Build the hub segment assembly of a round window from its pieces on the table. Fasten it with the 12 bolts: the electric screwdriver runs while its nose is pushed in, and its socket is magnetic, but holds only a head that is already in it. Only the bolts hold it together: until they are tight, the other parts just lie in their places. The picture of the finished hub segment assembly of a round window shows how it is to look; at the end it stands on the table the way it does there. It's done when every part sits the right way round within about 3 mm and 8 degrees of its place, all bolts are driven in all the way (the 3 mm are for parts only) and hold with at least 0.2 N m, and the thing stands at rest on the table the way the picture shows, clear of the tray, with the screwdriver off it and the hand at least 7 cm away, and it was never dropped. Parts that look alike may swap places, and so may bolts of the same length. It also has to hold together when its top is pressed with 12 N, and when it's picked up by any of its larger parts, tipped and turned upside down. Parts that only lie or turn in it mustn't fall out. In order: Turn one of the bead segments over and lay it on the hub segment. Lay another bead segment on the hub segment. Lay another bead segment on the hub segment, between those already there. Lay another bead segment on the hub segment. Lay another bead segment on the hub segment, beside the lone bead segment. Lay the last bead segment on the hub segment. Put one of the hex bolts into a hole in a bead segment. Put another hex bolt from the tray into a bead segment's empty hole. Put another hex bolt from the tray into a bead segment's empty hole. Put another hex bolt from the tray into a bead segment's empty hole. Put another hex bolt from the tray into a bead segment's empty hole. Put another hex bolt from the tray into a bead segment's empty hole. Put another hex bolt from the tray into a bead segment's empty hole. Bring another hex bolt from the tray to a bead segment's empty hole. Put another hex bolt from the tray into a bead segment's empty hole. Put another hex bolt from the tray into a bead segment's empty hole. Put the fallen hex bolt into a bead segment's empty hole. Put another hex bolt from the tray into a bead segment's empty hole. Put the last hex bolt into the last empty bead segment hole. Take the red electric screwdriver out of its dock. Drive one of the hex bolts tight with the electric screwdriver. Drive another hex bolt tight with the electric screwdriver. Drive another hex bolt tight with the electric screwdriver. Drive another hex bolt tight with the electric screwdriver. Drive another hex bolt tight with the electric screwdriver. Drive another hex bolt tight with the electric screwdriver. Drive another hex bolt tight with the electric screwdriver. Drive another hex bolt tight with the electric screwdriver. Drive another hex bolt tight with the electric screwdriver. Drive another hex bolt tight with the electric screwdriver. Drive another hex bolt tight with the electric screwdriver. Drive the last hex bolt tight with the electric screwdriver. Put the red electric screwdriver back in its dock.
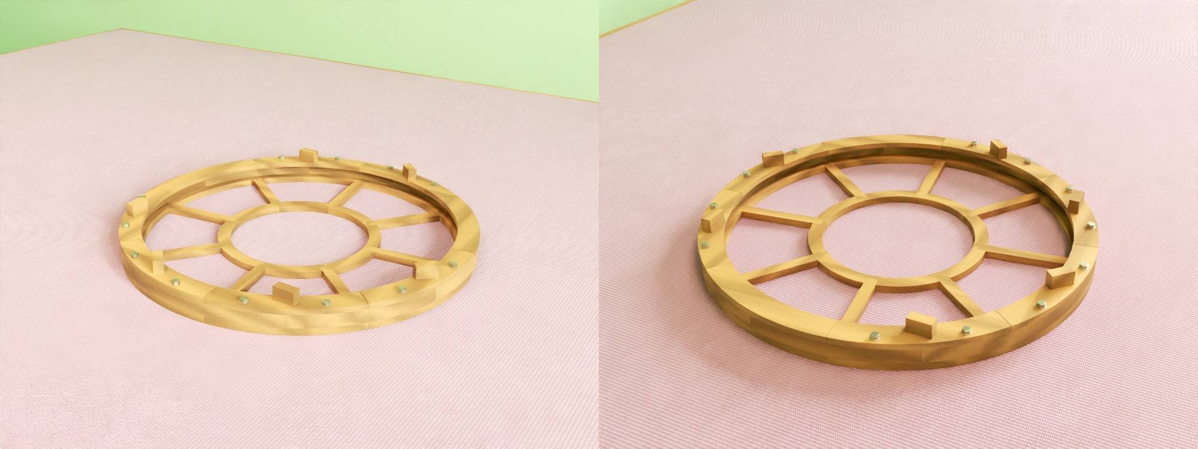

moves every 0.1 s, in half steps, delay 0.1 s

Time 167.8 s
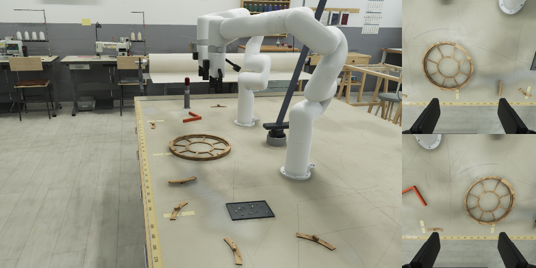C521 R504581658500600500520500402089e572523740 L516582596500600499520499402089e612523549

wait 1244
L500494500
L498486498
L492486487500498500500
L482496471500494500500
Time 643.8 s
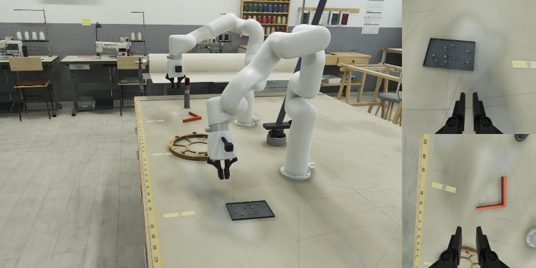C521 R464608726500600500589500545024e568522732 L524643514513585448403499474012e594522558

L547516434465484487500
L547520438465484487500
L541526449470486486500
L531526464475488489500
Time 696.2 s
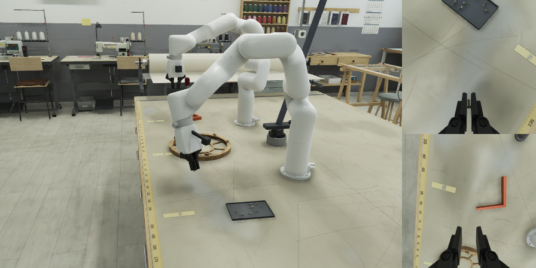C521 R464608726500600500589500545024e568522732 L495642535523594474431497427006e570529561

L465498564518544517500
L465500568520546515500
L464500572522548513500
L468500572523548511500
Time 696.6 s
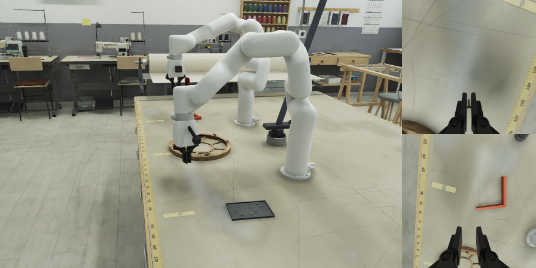C521 R464608726500600500589500545024e568522732 L487642549505598482411497455006e574527562

L470498571523548509500
L474500571523548507500
L476504571524546505500
L478506572526546503500
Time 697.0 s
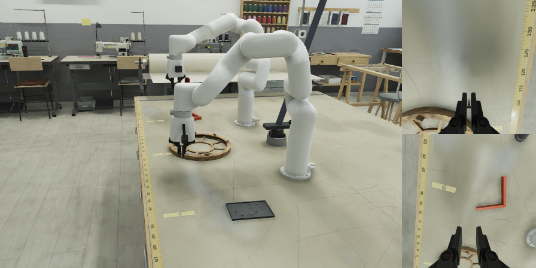C521 R464608726500600500589500545024e568522732 L481642565496600499401496488006e574527562

L480506574526548500500
L482508574525548497500
L484514575525548495500
L484518571525550493500
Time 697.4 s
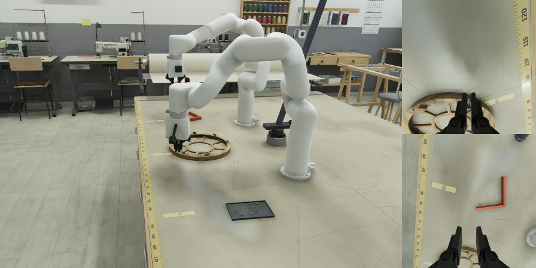C521 R464608726500600500589500545024e568522732 L477644581500598518403495523006e569530562

L486516561523546493500
L489516549519540492500
L493518535515532492500
L495520522509518495500
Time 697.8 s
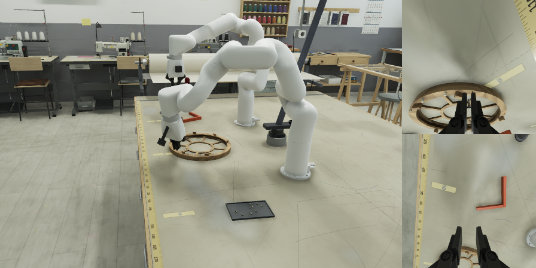C521 R464608726500600500589500545024e568522732 L474648593513594531415494552006e559536560

L496518512
L497512506
L500506502
hold
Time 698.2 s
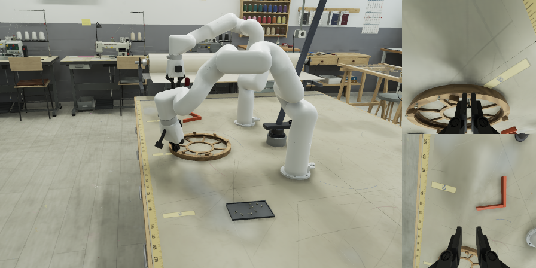C521 R464608726500600500589500545024e568522732 L473651596516593533418494556006e554540560

hold
hold
L500500500
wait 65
L498504502
L498506502
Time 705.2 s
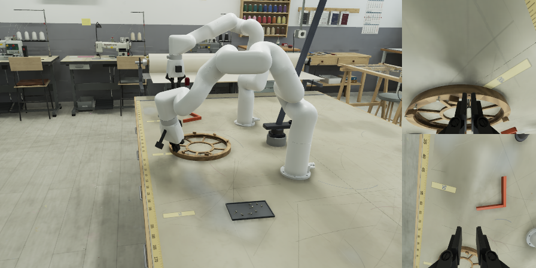C521 R464608726500600500589500545024e568522732 L474651596516593532418494556006e554540560

L500506502
L500504500
L500504500
L500504500
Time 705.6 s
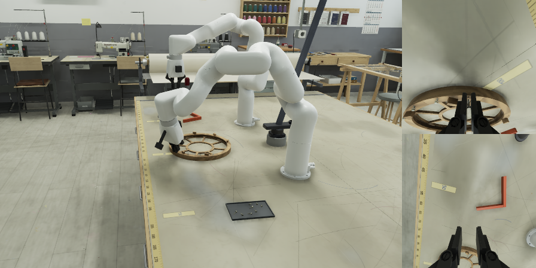C521 R464608726500600500589500545024e568522732 L473652596516593532418494556006e554540560

L500504500
hold
L500502500
hold
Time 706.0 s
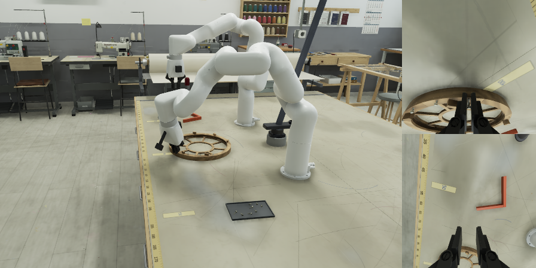C521 R464608726500600500589500545024e568522732 L474653596516593532418494556006e553541560

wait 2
L500502500
hold
L500502500
hold
L500502500
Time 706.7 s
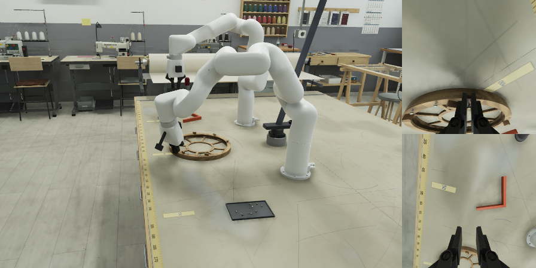C521 R464608726500600500589500545024e568522732 L473653596516593532418494556006e553541560

hold
L500502500
L500504500
L500504500
